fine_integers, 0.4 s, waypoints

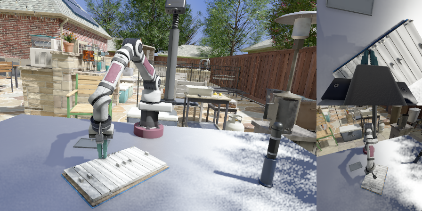R 372 -149 36, -33 -5 -94, -15 99 0, 6. Camera 1064 57 396, -98 -1 -21, -3 100 7
37226,-14940,3641,2094,-27947,379,607

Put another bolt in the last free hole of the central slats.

37225,-14939,3441,2099,-27953,385,2007
